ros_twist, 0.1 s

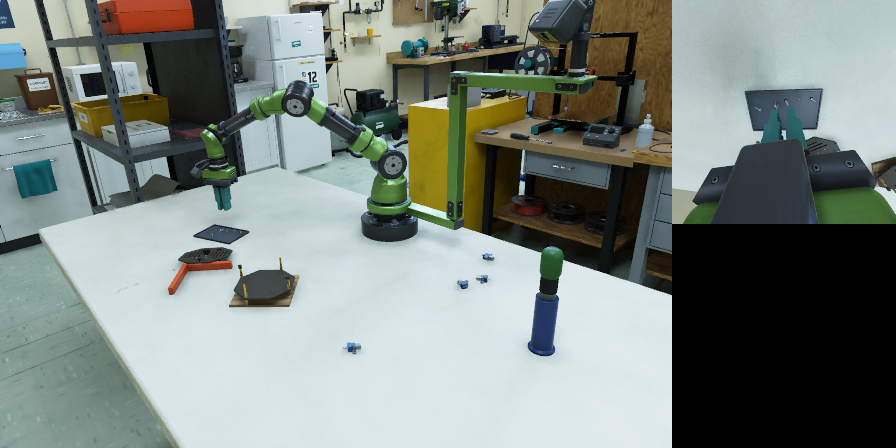R 350 -373 87, 0 0 -100, -50 87 0, 11. Camera 946 965 590, -56 -73 -38, -77 63 -6

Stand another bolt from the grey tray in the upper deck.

twist: {linear: {x: 0.060, y: -0.039, z: -0.041}, angular: {x: 0.00, y: 0.00, z: 0.99}}
gripper: {position: 0.011}
